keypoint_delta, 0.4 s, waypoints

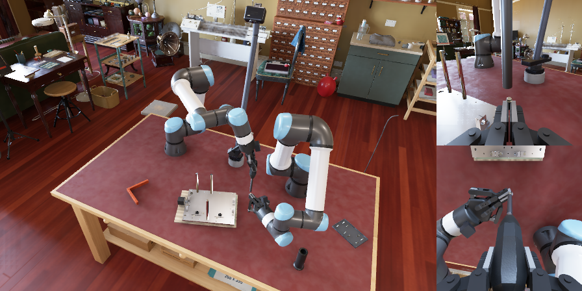R 184 915 1048, 33 94 -4, 9 1 100, 32. L 196 1128 1029, -42 5 91, 91 1 42, 1. Camera 1252, 1 61 79, 100 -2 0

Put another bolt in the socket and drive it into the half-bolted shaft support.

R498502501503500508501500489 L500501500496498498504498502
